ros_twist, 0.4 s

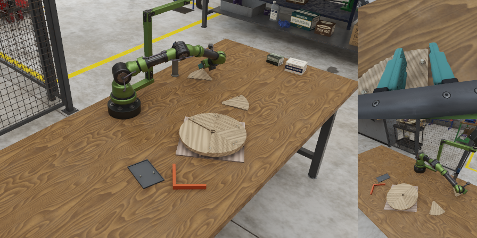R 40 609 49, -75 32 -59, 34 94 7, 37. Camera 1272 -1065 1079, -53 63 -57, 76 65 2

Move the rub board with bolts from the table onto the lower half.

twist: {linear: {x: -0.002, y: -0.028, z: 0.022}, angular: {x: -0.12, y: -0.69, z: 0.18}}
gripper: {position: 0.068}
